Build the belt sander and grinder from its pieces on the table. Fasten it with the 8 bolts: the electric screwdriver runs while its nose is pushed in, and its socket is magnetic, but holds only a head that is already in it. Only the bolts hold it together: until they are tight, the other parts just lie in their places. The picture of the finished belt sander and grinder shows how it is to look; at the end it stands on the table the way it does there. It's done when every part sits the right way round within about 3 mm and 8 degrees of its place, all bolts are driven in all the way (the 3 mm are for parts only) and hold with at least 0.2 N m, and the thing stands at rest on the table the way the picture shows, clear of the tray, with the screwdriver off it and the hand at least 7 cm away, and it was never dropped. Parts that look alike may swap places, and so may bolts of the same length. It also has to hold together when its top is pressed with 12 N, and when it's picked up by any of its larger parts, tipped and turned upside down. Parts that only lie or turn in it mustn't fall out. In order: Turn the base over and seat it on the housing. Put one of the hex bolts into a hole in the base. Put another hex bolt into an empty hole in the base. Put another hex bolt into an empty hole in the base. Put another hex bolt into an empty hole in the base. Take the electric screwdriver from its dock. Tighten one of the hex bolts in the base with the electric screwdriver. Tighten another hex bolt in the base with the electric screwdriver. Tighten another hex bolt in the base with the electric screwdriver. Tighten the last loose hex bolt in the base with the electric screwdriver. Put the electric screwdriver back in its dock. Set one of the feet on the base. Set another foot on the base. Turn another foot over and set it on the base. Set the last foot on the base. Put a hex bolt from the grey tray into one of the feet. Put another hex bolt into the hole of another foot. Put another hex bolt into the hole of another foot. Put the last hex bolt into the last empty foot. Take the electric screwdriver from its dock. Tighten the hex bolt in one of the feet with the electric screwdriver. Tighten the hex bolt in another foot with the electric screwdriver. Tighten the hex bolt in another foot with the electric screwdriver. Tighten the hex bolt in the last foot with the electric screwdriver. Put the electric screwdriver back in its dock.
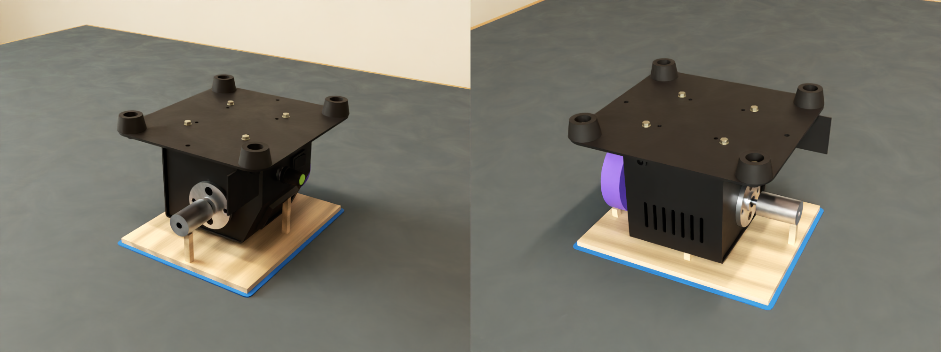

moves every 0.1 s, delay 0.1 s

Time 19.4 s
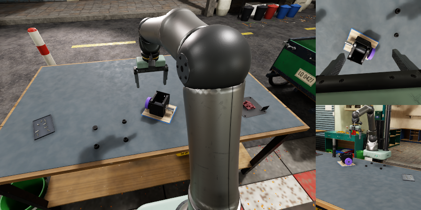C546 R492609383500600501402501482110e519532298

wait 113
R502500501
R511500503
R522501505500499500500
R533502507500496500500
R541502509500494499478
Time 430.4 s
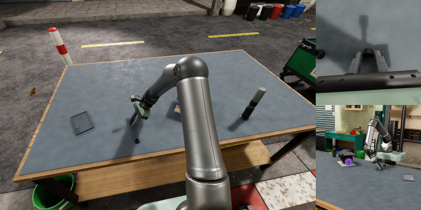C546 R462676381443578473457500590029e523565340

R499500499502500494500
R499499499504501490500
R499499499505501487500
R500500500506501484500
R499500501507502482500
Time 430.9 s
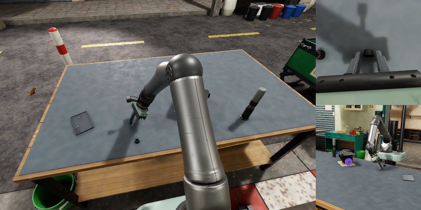C546 R462675381457588479458502591033e513559334

R498499500508502480500
R498499500509501479500
R498500500509501478500
R499501500509502478500
R498501500509502478500
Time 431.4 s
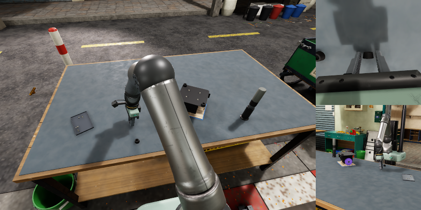C546 R461675381494600494462503592033e490557321

R498500500509502477500
R498501500509501478500
R499501500509501479500
R500500500508502481500
R499501500507501483500
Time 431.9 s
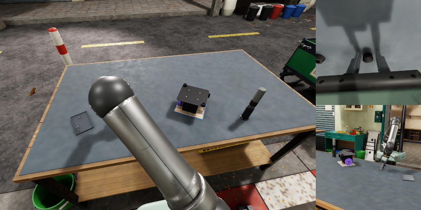C546 R460676381533594510466502594033e468565308

R499501500506501485500
R499501500506501487500
R499500500504501491500
R499500500502500496500
R501500500500500499467
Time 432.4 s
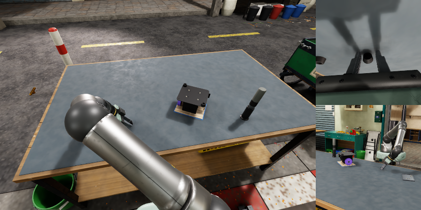C546 R460676381554582518468500595033e459574303

hold
R500501500500500500500
hold
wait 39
R500499500
R500490500
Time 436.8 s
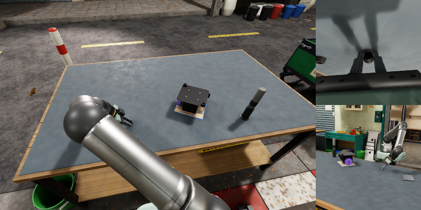C546 R460676381554582518468500595023e459574303

R502479500498502502500
R506469502495505505500
R513465505492508508500
R526469506490510511500
R536478507489511513500
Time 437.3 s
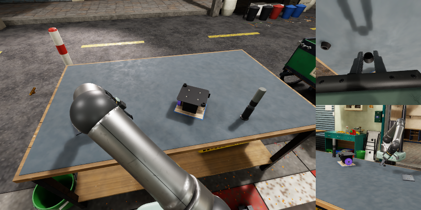C546 R464661382547588506476506597023e471562308

R541483508489513515500
R541486509490514517500
R540488510492514519500
R538489510493514520500
R537489511495515520500
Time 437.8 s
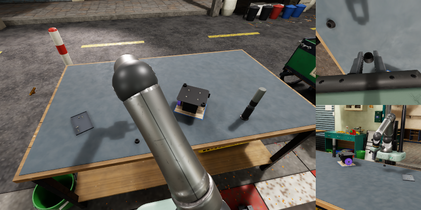C546 R486653387515597481497520598023e495553319

R536489512497515521500
R535489512499515521500
R534489513501516521500
R534489515504516520500
R535489516506517519500
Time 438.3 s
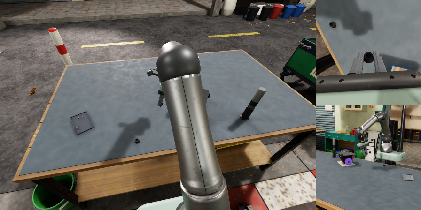C546 R506647394470593481517525595023e518549325

R536489516507517518500
R537489517509517517500
R537489518511518516500
R538489517511519514500
R539489518512519513500
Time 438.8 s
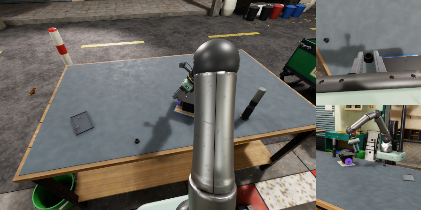C546 R527640404439579512541518589023e537546323

R540487519513519511500
R543486520513520510500
R544485520514520508500
R547486519513520506500
R548490518512520505500
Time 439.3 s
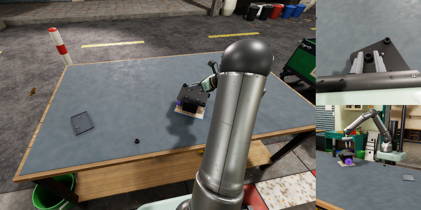C546 R551632414439558553570508571023e549545320

R548500517511519503500
R543512515510517502500
R529525511509514502500
R516534506506511501500
R507529503503507500500
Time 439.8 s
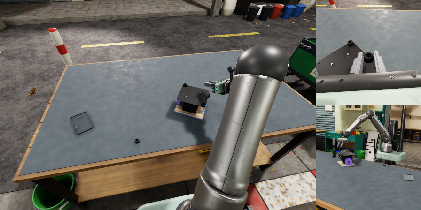C546 R573639422457543580588501547023e558552324

R503518501e501510510
R501508500
hold
hold
hold
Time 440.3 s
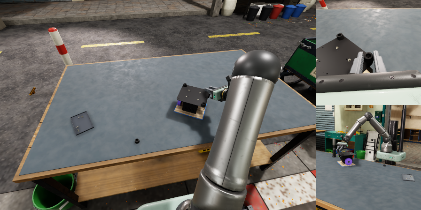C546 R574645422461542582590500543023e558554326

hold
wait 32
R500502500
R499503499
R499502499
R499501500
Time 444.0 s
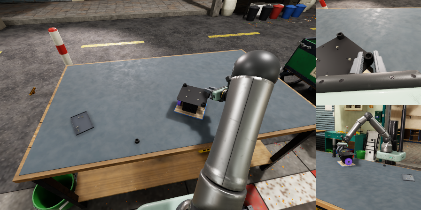C546 R574646422461542582590501543023e558554327

R500502500
R500502500
R500502500
hold
R500503500
hold
R500500500500500500500
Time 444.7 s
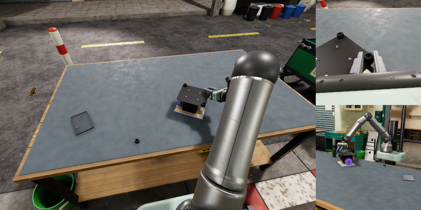C546 R574646422460541582590501543023e559555327

hold
hold
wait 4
R500500500500500500515
hold
hold
